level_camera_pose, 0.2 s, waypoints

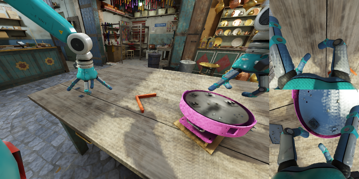R 357 165 271, -4 100 -5, -5 4 100, 38, tips 0 -26 111, 97 0 108, 0 26 112, -96 0 108. L -218 229 388, -9 99 5, -18 -7 98, 31, tips 0 22 111, 96 0 109, 0 -22 111, -96 0 109. Base. Head 35 30. Camera 320, 0 50 87, 100 0 0
R589541318496600495495504600038t500500500i500500500m500500500r500500500 L445557347491599505482493598031t500500500i500500500m500500500r500500500 B500500500 E500500

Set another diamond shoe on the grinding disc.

R589542318496600495495505600037t500500501i499500500 L437566351490599507482491598033t500501500 E499500
